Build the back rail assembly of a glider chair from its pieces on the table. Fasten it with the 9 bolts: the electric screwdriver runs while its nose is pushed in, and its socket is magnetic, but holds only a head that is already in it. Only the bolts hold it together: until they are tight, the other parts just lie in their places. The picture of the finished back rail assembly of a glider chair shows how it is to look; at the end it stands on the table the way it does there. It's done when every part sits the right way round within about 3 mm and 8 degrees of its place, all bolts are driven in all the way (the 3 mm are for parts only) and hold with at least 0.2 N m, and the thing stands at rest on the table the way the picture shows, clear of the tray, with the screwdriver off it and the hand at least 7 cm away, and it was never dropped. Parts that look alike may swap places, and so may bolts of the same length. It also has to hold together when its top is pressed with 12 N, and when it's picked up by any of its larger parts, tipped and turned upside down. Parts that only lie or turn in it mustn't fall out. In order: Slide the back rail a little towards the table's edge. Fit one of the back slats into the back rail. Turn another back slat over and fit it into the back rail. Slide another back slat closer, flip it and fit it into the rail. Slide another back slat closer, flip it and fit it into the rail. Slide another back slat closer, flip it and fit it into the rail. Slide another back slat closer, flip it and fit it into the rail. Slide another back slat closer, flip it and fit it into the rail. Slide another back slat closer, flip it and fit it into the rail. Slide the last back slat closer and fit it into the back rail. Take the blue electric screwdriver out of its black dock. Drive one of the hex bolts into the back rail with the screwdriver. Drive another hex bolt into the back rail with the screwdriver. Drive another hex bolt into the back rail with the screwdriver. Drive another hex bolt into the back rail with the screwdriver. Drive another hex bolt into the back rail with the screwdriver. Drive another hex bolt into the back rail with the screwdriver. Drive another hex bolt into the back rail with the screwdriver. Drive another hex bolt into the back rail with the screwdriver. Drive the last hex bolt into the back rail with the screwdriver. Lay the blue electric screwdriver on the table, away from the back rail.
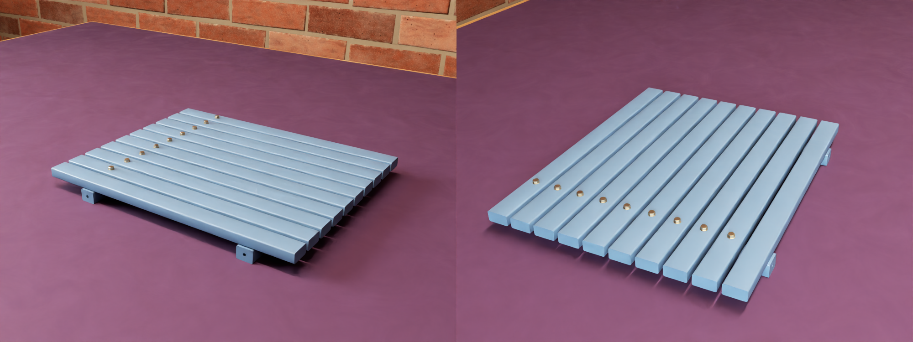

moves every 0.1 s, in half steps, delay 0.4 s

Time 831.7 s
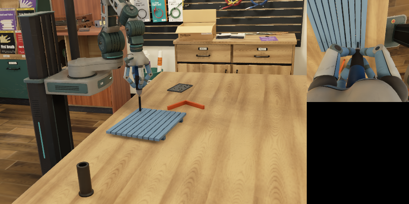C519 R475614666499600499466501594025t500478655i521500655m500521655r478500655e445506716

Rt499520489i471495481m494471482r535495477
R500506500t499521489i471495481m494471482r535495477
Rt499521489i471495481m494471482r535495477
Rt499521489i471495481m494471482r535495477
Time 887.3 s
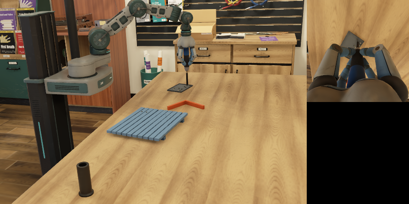C519 R542618784500600500572500430025t500478655i521500655m500522655r478500655e474535767

R489502504500510500500t499519490m494467479r535500477
R487502506501512502500t499519490m494467479e490504507
R487502506501514502500t499519490m494468479r535500476
R485502507498514501500t499519490m494468479
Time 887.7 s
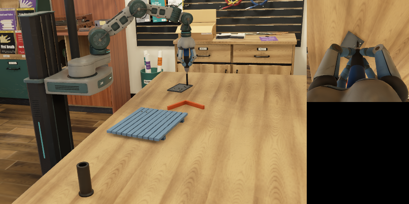C519 R542619784500600500571500430025t500478655i521500655m500522655r478500655e474535767

R485502505498516501500t499519490m494468479r535501477
R483502507500516500500t499519490m494468479
R482502508501516502500t499519490m494468479
R482500508501516502500t499519490m494468479
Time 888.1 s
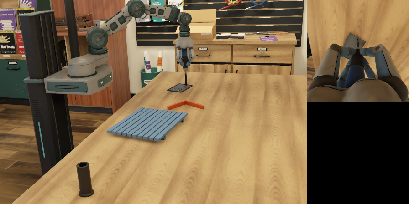C519 R539619785500600500565500424025t500478655i521500655m500522655r478500655e472535769

R483502507501516502500t499519490m494468479r535501476
R483500507501516502500t499519490m494468479
R483500507500516500500t499519490m494468479
R483502507500516500500t499519490m494468479
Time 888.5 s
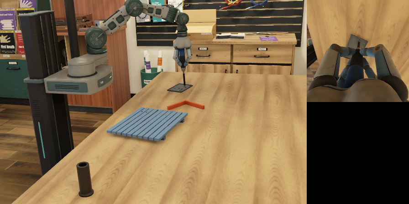C519 R536619787501600499556499417025t500478655i521500655m500521655r478500655e469533770

R485502507501514502500t499519490m494468479
R487502506501514502500t499519490m494468479
R487500506501512502500t499519490m494468479
R487500504501512502500t499519490m494468479
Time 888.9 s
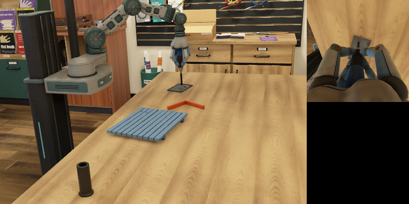C519 R533619788500600499546499411025t500478655i521500655m500521655r478500655e466532771

R492500502500508500500t499519490m494468479
R496500501500504500500t499519490m494468479
Rt499519490m494468479
Rt499519490m494468479
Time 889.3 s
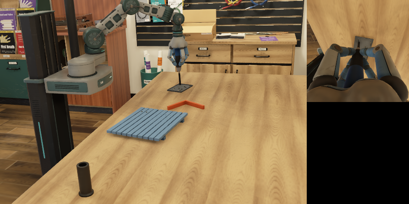C519 R530619790500600499537499407025t500478655i521500655m500521655r478500655e464531772

Rt499519490m494468479
Rt499519490m494468479
Rt499519490m494468479
Rt499519490i471501482m494468479
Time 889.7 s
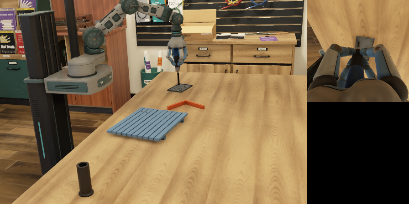C519 R529619790500600499533499406025t500478655i521500655m500521655r478500655e463530772

Rt499519490i471501482m494468479
Rt499519490i471501482m494468479
Rt499519490i471501482m494468479
R500498500t499519490i471501482m494468479
R500494500t499519490i471501482m494468479
R500488500t499519490i471501482m494468479
R501484496502500499500t499519490i471501482m494468480
R496486487508500498500t499519490i471501482m494468480
R490490476515500495500t499519490i471501482m494468480
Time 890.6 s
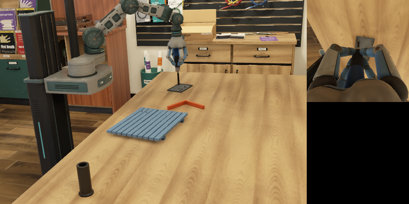C519 R529619790500600499533499406025t500478655i521500655m500521655r478500655e463530772

R486492464522498491500t499519490i471501482m494468479r535501476
R481492456529498486500t499519490i471501482m494468479r535501476
R476498445537498484500t499519490i471501482m494468479r535501476
R470506434544498481500t499519490i471501482m494468479r535501476e467482418
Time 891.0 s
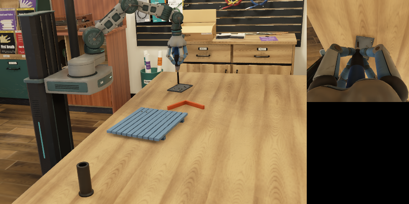C519 R528617789501600501533501406025t500478655i521500655m500522655r478500655e462529770

R467516424552496479500t499519490i471501482m494468479r535501476
R467526423558496477500t499519490i471501482m494468479r535501476
R468534426559498475500t499519490i471501482m494468479r535501476e520536380
R472544431555498476500t499519490i471501482m494468479r535501476
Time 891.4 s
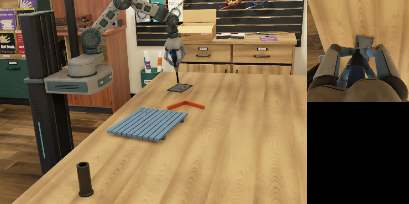C519 R525617781510597521535517408025t500478655i521500655m500522655r478500655e455522759

R476548445550498478500t499519490i471501482m494468479r535501476
R481548454543500482500t499519490i471501482m494468479r535501476
R484542465535500484500t499519490i471501482m494468479r535501476
R488534475527500487500t499518490i471501482m494468479r535501476
